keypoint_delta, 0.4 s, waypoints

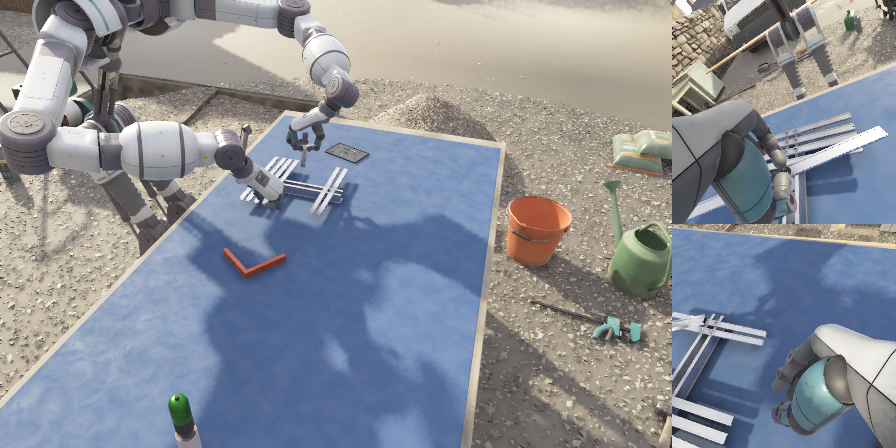R -197 848 1281, -18 83 53, 88 37 -29, 12, tips 21 42 153, 34 74 155, 9 74 155. L -94 831 1545, -3 100 -1, 100 3 4, 1, tips 24 -42 133, 27 -71 136, 8 -56 78. Base. Camera 968, 1 59 81, 100 -2 0

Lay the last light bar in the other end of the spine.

R500500500496498502504501499t500500500i500500500m500500500 L487552461494499498505499510t500494497i501506497m500500500 B500500500
